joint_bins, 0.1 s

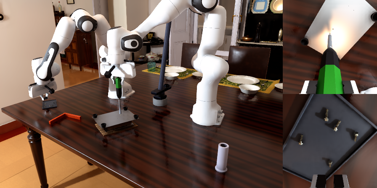R joints 5 31 -35 131 38 28 24, 489 -647 54, -1 0 -100, 99 10 -1, 9. L joints 33 -4 13 135 1 50 58, 399 2 262, 0 0 -100, 22 -97 0, 28. Camera 1250 854 632, -73 -59 -35, -63 78 -2

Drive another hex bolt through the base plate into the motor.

128 128 128 128 128 128 128 31 128 129 128 129 128 127 128 0
